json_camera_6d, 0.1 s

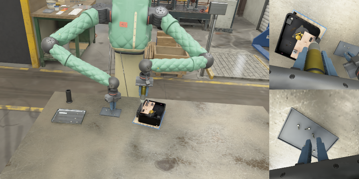R -159 135 1718, -5 86 51, 78 -28 55, 14. L 58 30 1569, -5 85 52, -100 -7 2, 34. Base. Camera 1041, 5 -86 -51
{"right": {"position": [-0.159, 0.135, 1.718], "rotation": [-0.619, -0.432, 0.656, 0.783, -0.282, 0.554], "gripper": 0.014}, "left": {"position": [0.058, 0.030, 1.569], "rotation": [-0.050, 0.514, -0.856, -0.997, -0.073, 0.015], "gripper": 0.034}, "base": [0.000, 0.000, 0.000]}

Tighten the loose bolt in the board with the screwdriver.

{"right": {"position": [-0.159, 0.135, 1.718], "rotation": [-0.619, -0.432, 0.655, 0.783, -0.282, 0.554], "gripper": 0.014}, "left": {"position": [0.058, 0.033, 1.571], "rotation": [-0.050, 0.509, -0.859, -0.997, -0.071, 0.015], "gripper": 0.001}, "base": [0.000, 0.000, 0.000]}
